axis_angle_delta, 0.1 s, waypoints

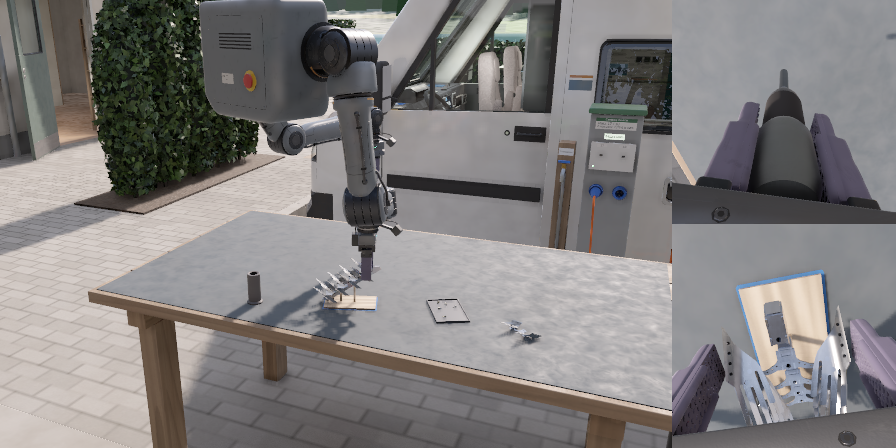R 289 -58 111, -1 0 -100, -74 -67 1, 94. L 598 241 290, -1 0 -100, -100 1 1, 37. Base. Camera -932 -1284 820, 63 71 -31, 74 -67 -1

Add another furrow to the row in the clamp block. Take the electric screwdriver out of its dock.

right position: 0.0 0.0 0.0; rotation: 0.11 -0.82 -0.56 0.4
left position: 0.1 0.0 0.1; rotation: -0.02 -0.12 -0.99 0.8; gripper: 0.0
base: 0.0 0.0 0.0
